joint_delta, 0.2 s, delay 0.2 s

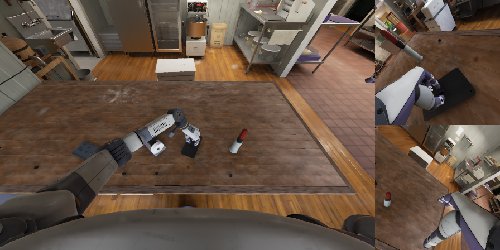R joints 53 115 -29 109 110 -72 6, 376 -510 508, 0 0 -100, 100 0 0, 96, tips 15 -12 123, 21 106 124, 4 106 125, -13 107 122, -28 104 102. L joints 47 11 -63 62 82 -72 -76, 510 -29 26, 1 1 -100, 38 93 1, 9, tips 15 -30 124, 16 -64 126, 6 -44 74, -10 -40 66, -21 -39 59. Torso joints 755. Base. Head 0 52. Camera 125 0 699, 61 0 -79, 0 -100 0

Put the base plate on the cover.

L497497500490499504492499t500500500i500501499m500500499r500500499l500500500 B500500500 E500500
